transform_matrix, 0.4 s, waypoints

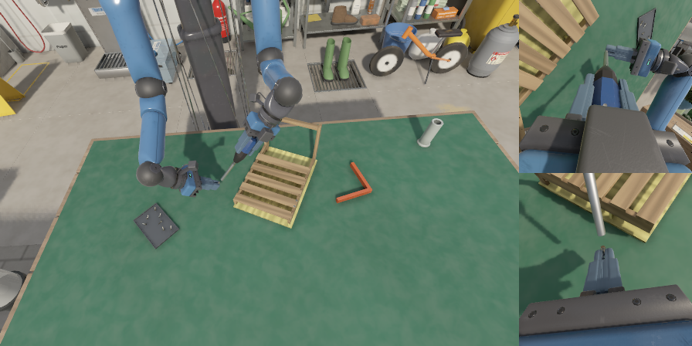R 485 -133 62, 0 72 -69, 100 0 0, 2. L 488 -5 203, -2 -63 -78, 0 -78 63, 34. Base. Camera 1006 -95 802, -56 14 -81, 33 94 -6
right matrix: -0.001 1.000 0.002 0.485 0.690 -0.001 0.724 -0.133 0.724 0.002 -0.690 0.062; gripper: 0.002
left matrix: 1.000 0.000 -0.016 0.488 -0.010 -0.779 -0.628 -0.005 -0.013 0.628 -0.778 0.203; gripper: 0.034
base: 0.000 0.000 0.000

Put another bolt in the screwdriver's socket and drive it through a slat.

right matrix: 0.000 1.000 -0.001 0.481 0.693 0.001 0.721 -0.138 0.721 0.000 -0.693 0.057; gripper: 0.004
left matrix: 1.000 0.000 -0.016 0.486 -0.010 -0.773 -0.634 -0.011 -0.013 0.634 -0.773 0.196; gripper: 0.024
